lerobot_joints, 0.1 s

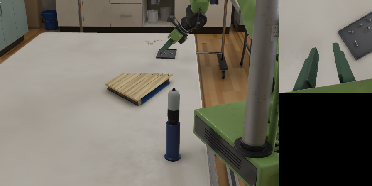R joints 9 51 104 96 32 39, 969 -23 824, 49 45 -75, 68 -73 1, 30. Torso joints 619. Base. Camera -717 714 1381, 86 -31 -39, -35 -94 -2
{"j1.pos": 9.5, "j2.pos": 50.7, "j3.pos": 104.1, "j4.pos": 96.3, "j5.pos": 31.8, "j6.pos": 38.5, "grip.pos": 29, "t1.pos": 619.5, "forward.pos": 0.0, "left.pos": 0.0, "turn_left.pos": 0.0}

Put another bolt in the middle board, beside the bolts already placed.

{"j1.pos": 12.0, "j2.pos": 53.7, "j3.pos": 101.4, "j4.pos": 103.2, "j5.pos": 39.8, "j6.pos": 31.5, "grip.pos": 29, "t1.pos": 619.4, "forward.pos": -0.1, "left.pos": -0.1, "turn_left.pos": 0.0}
